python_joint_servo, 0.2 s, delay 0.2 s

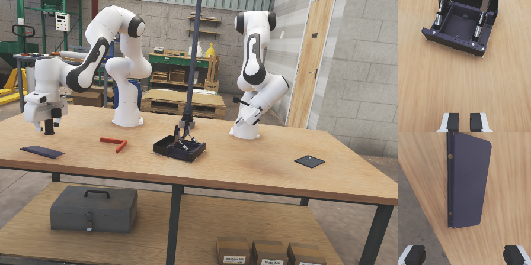R joints 17 29 -36 120 28 37 67, 611 -559 122, 3 -1 -100, -96 27 -3, 80. L joints -55 -9 58 152 65 55 42, 451 253 177, -1 -64 -77, -100 2 0, 11. Camera 1781 46 527, -95 2 -30, -1 99 10
right.servo_j([0.289, 0.507, -0.636, 2.095, 0.491, 0.651, 1.173])
right.gripper.move(0.080)
left.servo_j([-0.960, -0.160, 1.020, 2.650, 1.128, 0.956, 0.736])
left.gripper.move(0.011)

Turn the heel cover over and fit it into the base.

right.servo_j([0.292, 0.524, -0.633, 2.081, 0.507, 0.648, 1.215])
left.servo_j([-0.960, -0.159, 1.019, 2.650, 1.128, 0.956, 0.735])
